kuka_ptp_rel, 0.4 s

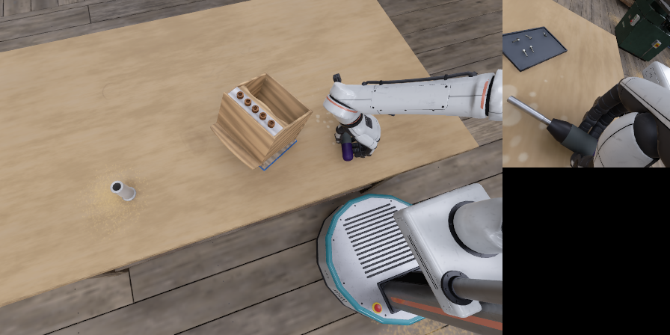R joints -39 29 101 -45 94 130, 469 231 32, 6 7 -100, -36 -93 -9, 30, tips 21 43 175, 29 94 177, 5 94 178, -17 95 174, -40 94 155. Torso joints 415. Base. Camera 198 706 838, 32 -14 -94, -32 -95 3

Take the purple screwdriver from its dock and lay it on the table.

PTP_REL {A1 0.03, A2 0.27, A3 0.10, A4 0.16, A5 -0.47, A6 0.28}
GRIP(15.2)
SET_ring({ring_x 0.0, ring_y 0.4, ring_z 1.0})
